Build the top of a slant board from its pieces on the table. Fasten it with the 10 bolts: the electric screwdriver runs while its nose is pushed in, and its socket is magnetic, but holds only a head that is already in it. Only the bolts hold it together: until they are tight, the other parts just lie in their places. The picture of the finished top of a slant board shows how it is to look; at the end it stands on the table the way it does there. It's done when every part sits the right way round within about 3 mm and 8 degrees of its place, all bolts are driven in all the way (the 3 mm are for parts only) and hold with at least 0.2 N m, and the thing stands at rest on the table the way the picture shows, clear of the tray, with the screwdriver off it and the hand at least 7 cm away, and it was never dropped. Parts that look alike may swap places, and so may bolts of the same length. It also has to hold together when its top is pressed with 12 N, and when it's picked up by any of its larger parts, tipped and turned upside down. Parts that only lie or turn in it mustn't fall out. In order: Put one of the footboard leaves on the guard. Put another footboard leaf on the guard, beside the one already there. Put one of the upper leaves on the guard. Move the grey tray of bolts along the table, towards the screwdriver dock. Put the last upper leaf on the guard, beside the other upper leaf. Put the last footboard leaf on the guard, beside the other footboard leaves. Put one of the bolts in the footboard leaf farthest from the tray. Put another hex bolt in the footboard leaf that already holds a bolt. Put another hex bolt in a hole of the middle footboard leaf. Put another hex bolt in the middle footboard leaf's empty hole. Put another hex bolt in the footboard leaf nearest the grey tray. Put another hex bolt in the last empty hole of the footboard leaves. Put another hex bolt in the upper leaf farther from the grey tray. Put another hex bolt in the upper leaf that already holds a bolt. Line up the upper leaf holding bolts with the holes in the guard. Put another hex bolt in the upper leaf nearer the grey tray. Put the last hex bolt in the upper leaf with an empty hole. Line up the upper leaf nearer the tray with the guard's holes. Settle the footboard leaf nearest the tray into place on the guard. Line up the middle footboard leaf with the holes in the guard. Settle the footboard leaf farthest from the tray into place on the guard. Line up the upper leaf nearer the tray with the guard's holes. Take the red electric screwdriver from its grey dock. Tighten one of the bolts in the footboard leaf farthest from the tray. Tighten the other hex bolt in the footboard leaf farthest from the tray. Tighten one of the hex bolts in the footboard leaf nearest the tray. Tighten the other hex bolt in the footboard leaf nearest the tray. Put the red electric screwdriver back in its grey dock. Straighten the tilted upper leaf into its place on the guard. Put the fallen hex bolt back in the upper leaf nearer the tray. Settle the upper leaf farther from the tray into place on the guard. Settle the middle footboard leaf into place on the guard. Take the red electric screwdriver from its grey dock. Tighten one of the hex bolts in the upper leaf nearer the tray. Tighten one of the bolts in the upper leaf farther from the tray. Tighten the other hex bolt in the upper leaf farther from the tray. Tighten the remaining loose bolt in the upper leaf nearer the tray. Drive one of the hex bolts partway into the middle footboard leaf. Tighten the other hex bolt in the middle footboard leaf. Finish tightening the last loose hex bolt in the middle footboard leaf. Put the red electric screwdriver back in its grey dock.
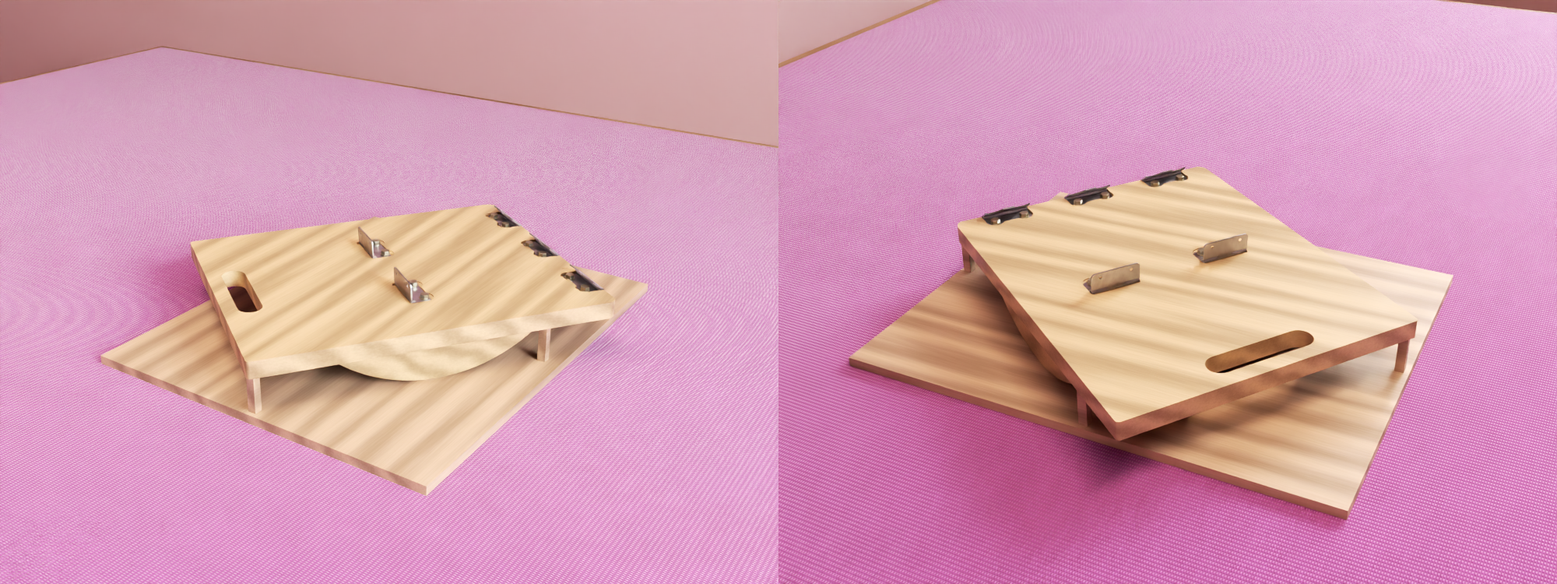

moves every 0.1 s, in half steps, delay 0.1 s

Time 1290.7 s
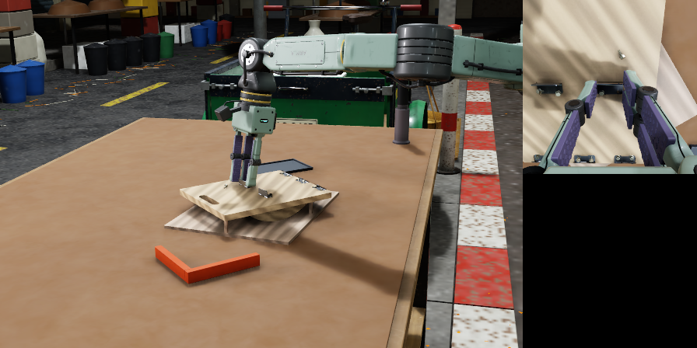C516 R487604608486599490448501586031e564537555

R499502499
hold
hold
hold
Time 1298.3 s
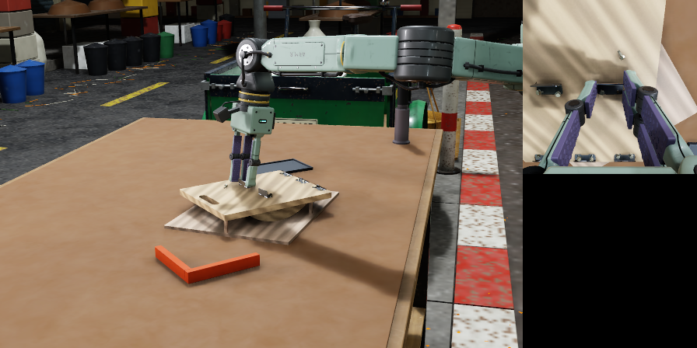C516 R487604607487599493448500586031e564538554

hold
hold
hold
hold
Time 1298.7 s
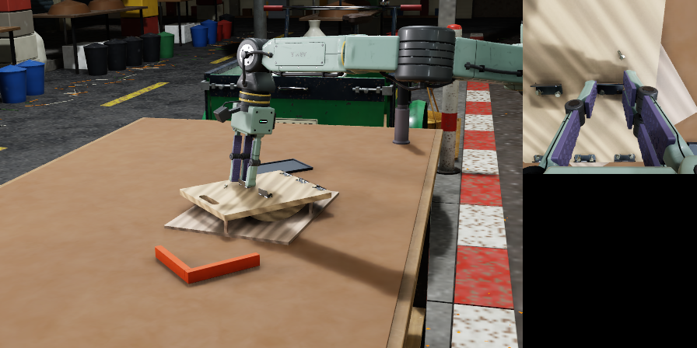C516 R487604607486599493448499586031e565538554

hold
hold
hold
hold
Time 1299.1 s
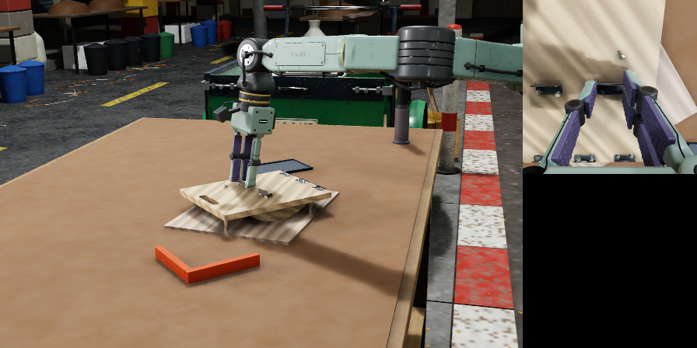C516 R487604607486599493448499586031e565538554

hold
hold
hold
R500502500501502501500
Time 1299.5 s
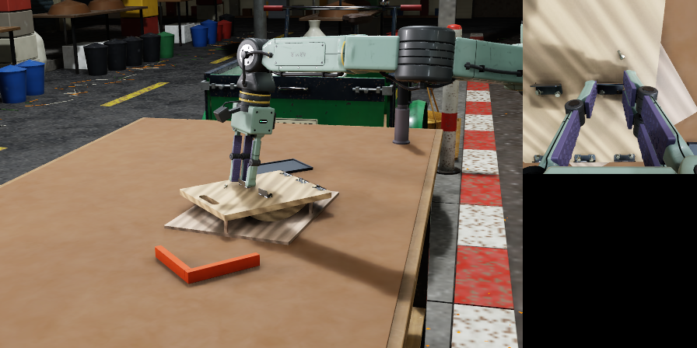C516 R487604608486599493448499586031e565538554

hold
R500502500500500500500
hold
hold
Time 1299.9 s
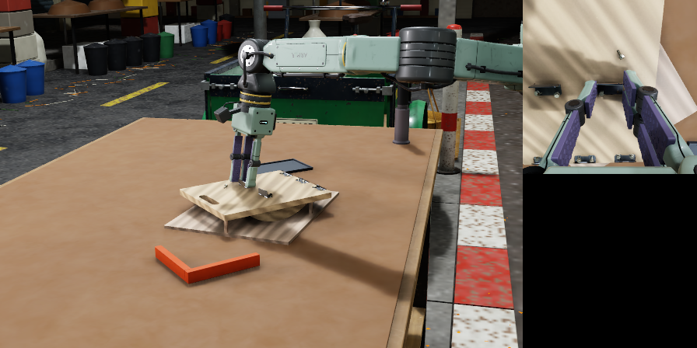C516 R487604608486599494449498586031e565538553

hold
hold
hold
hold
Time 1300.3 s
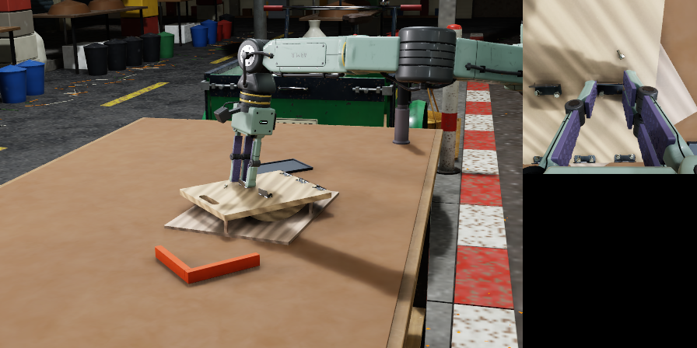C516 R487604608486599494449498586031e565538553

hold
hold
hold
R500500500500500500514
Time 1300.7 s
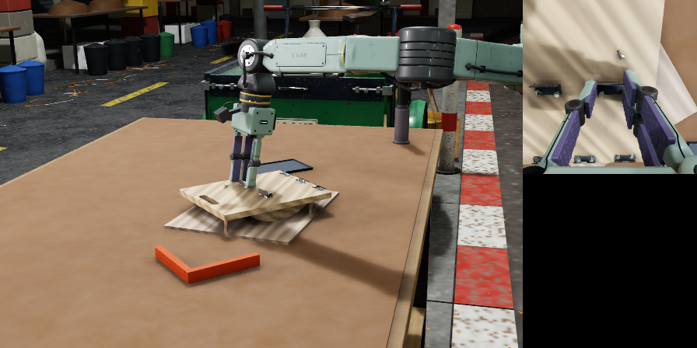C516 R487604608486599494449498586031e565538553

R500500500500500500508
hold
hold
hold
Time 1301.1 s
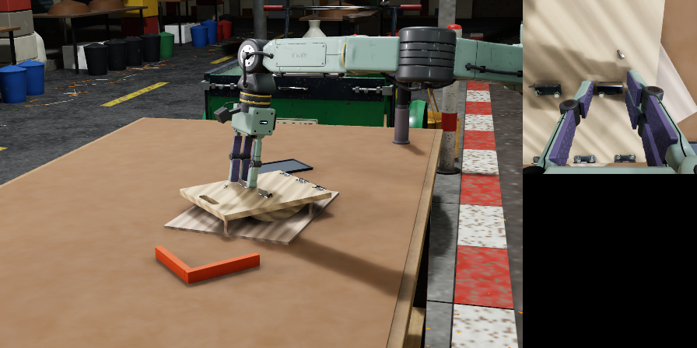C516 R487605608486599494449498586039e565538553

hold
hold
R500496500500500500504
R499490501
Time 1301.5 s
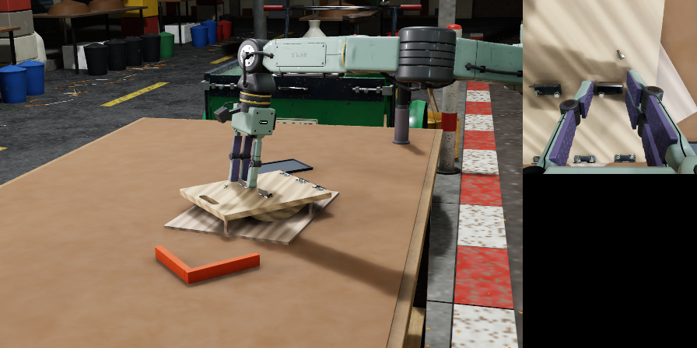C516 R487604608486599494449498586040e565538553

R497482500
R500480500
R500484500
R499490501
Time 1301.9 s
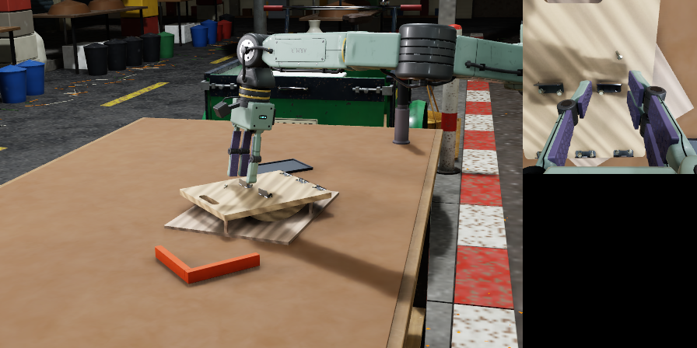C516 R487601608486599494449498586044e565537554

R497496500
hold
hold
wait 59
R497500500501496499478
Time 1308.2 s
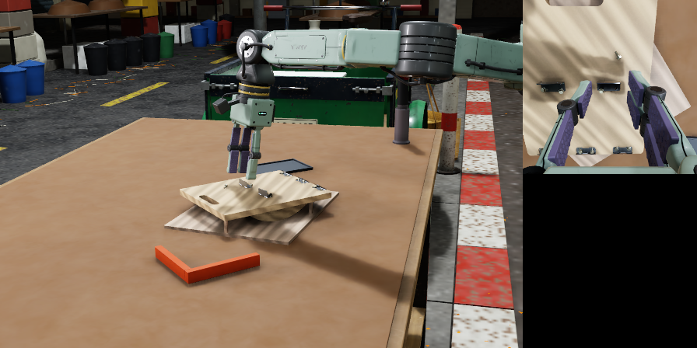C516 R487600608486599494449498586044e565536554

R492500497501486496500
R483500494504472493500
R473504490507458490500
R466506488507448490500
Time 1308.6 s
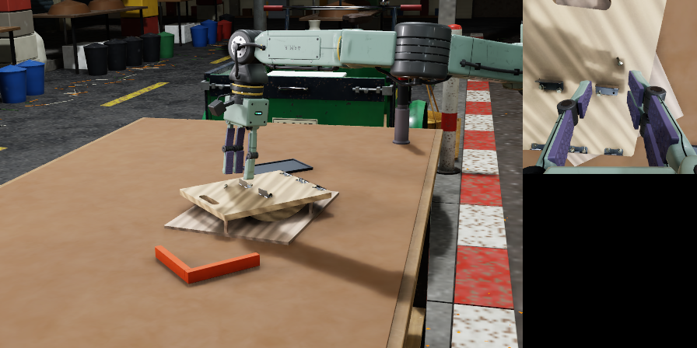C516 R484600607490599494437498578044e564536556

R463508488509446489500
R468506490509452492500
R476504490506464494500
R485502493503476497500
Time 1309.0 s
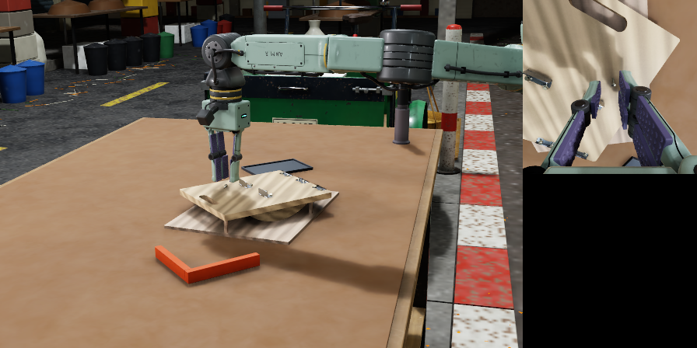C516 R477601604499600499413500550022e559540564

hold
R499500499
hold
hold
hold
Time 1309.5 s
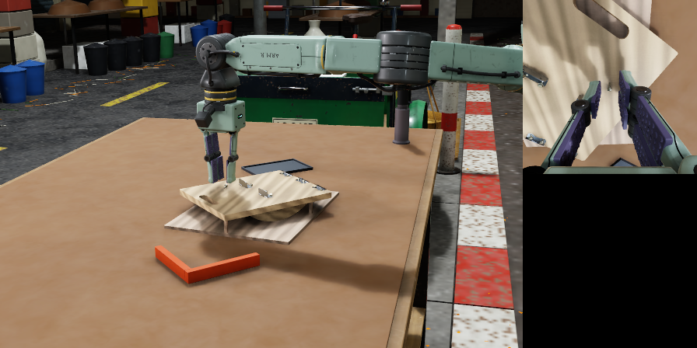C516 R476602604500600499410500544022e558540566

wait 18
R500502500500500500490
R500512500
R500522497
R500522497
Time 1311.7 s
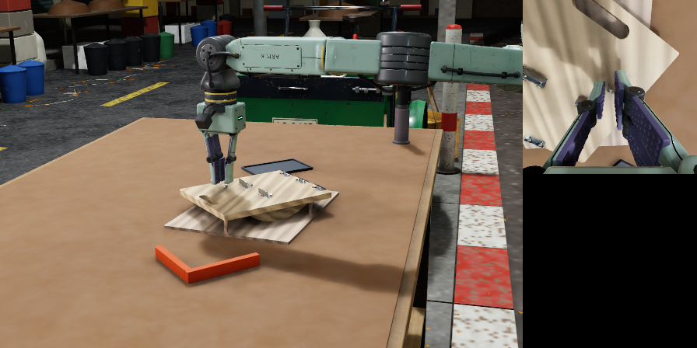C516 R476603604500600499410500544011e558541565

R500514497
hold
hold
R500502500500500500495
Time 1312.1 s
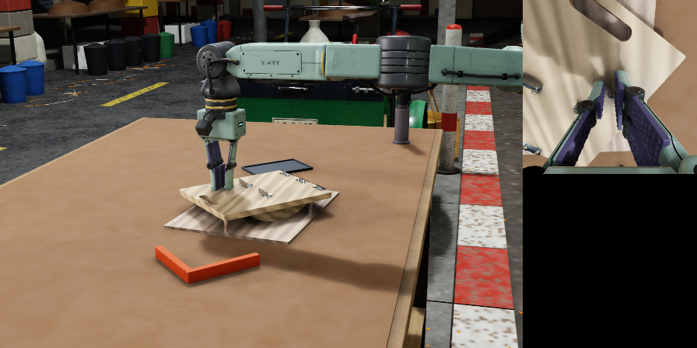C516 R476606603500600499410500544012e558542565

hold
hold
R500500500500500500497
hold
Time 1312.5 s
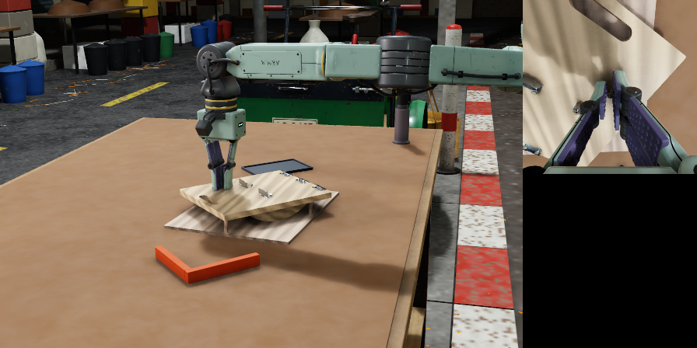C516 R476606603500600500410500544007e558542565

hold
hold
hold
hold
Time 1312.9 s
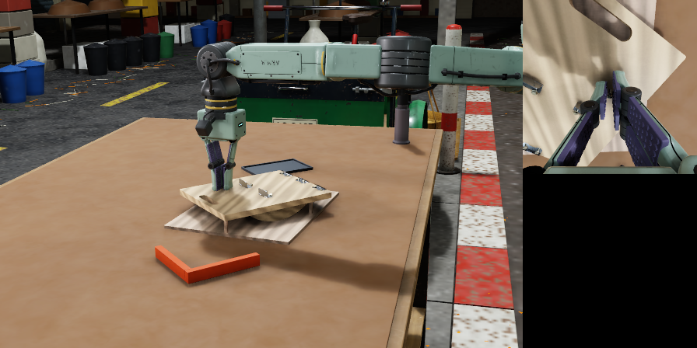C516 R476606603500600500410500544006e558542565

hold
hold
hold
hold
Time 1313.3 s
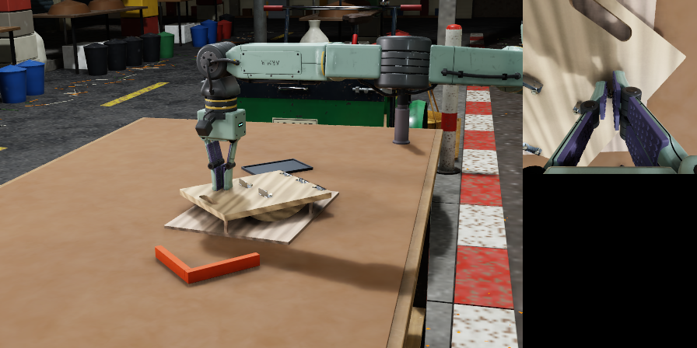C516 R476606603500600500410500544006e558542565

hold
hold
hold
hold
R500492500
